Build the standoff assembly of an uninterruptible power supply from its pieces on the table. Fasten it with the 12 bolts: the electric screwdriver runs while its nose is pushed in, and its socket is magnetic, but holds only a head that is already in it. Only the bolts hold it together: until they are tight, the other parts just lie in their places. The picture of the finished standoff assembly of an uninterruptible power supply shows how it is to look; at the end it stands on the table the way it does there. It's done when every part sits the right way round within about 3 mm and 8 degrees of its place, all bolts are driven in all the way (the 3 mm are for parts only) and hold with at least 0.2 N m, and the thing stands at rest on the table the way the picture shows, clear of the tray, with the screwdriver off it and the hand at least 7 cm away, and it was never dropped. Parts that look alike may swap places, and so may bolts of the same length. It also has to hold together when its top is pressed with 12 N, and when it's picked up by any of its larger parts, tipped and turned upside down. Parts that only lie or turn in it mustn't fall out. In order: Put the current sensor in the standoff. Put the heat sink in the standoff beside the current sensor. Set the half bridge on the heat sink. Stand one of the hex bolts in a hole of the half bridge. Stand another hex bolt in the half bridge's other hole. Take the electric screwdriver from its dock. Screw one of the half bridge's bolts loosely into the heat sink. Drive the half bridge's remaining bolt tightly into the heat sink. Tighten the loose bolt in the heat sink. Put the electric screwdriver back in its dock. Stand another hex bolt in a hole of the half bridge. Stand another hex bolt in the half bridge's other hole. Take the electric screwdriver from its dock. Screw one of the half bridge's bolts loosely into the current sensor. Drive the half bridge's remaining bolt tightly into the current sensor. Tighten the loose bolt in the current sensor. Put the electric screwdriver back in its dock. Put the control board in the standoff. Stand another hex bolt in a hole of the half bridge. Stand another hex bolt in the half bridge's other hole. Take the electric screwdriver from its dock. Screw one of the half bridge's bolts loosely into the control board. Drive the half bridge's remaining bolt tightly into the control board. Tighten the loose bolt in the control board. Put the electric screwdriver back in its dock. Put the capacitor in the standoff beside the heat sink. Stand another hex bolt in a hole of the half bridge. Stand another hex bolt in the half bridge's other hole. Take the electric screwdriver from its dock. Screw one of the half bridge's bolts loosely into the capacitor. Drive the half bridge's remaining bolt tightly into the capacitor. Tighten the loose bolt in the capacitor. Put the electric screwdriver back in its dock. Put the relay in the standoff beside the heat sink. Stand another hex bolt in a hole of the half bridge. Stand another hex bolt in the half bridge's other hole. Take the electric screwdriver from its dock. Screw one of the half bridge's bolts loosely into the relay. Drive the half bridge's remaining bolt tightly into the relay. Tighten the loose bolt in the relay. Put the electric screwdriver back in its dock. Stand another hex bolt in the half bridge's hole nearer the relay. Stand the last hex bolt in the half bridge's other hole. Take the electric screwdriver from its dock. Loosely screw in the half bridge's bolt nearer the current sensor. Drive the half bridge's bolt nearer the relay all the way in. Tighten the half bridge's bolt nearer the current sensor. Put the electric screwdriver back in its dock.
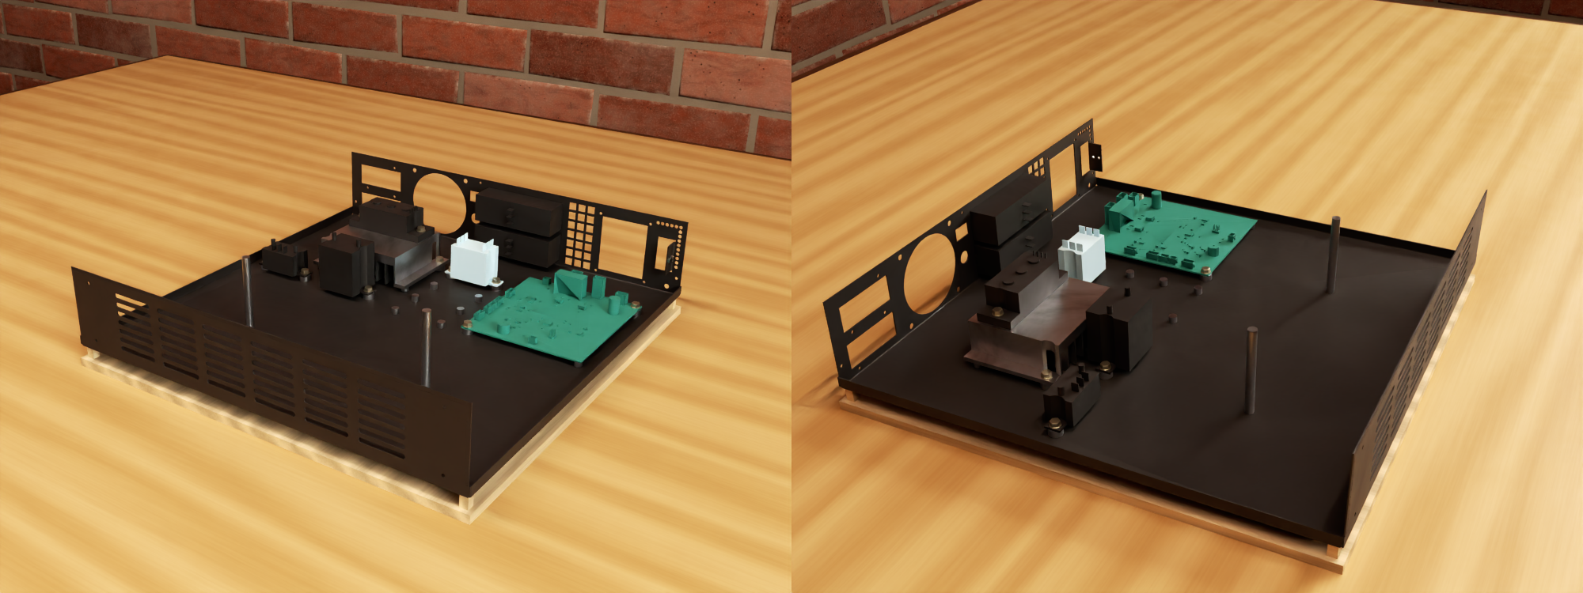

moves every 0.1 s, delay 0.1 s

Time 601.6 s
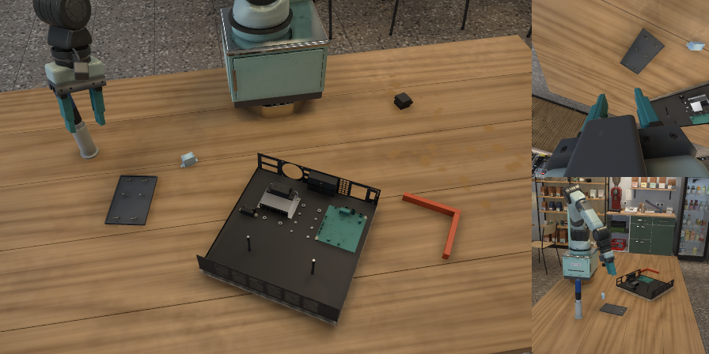C550 R408660422496594466574526562050e439555500

R543507470492486506500
R545506474493486506500
R546506477494486507500
R548507480494486507500
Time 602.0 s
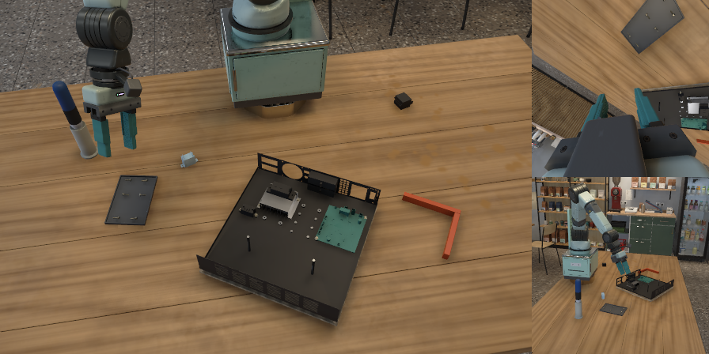C550 R427664408495589454556540572050e445554491

R549507484495487507500
R551507486495487507500
R551507488496487507500
R550507490496488507500
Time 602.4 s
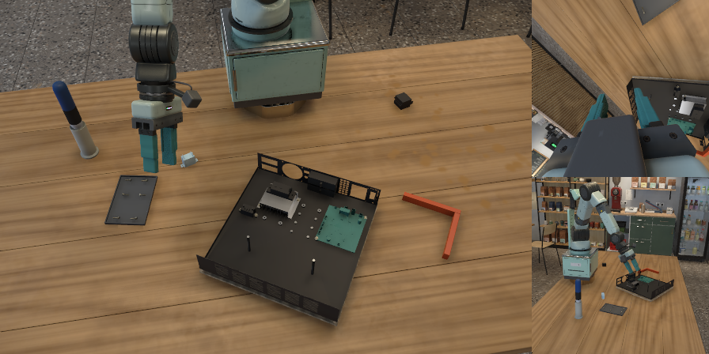C550 R449667400496584446535552578050e459551479

R551506491496488507500
R552507493497487507500e546500480
R553507495497487507500
R553507497497488507500
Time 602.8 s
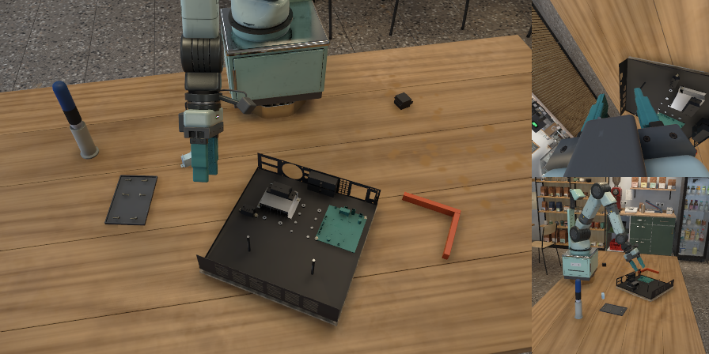C550 R471670396498581441514559580050e478550469

R554508499497488508500
R553508500497488509500
R552508503496487508500
R552508507496487508500
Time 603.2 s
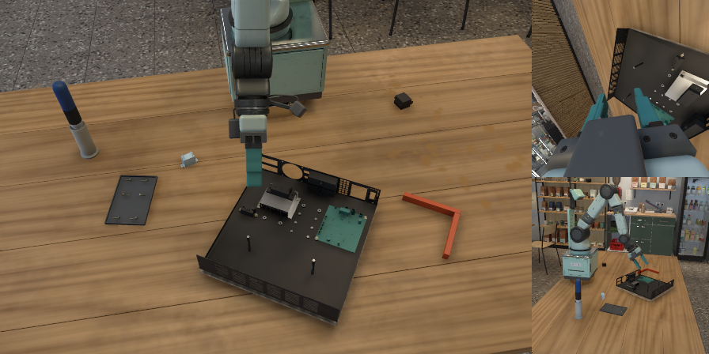C550 R495673396500578437492563577050e498552464

R551508510496488509500
R550508512496488509500
R550508514496487509500e547509508
R547508516496488510500
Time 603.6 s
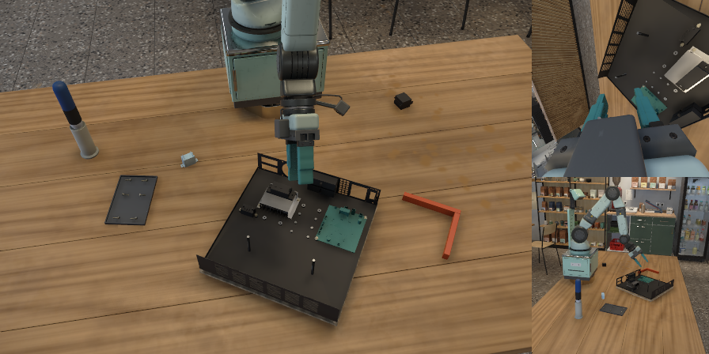C550 R518677400503574433469565569050e517555464

R547508519496488510500
R547508523496488510500
R545507524495489510500
R545507527495489510500
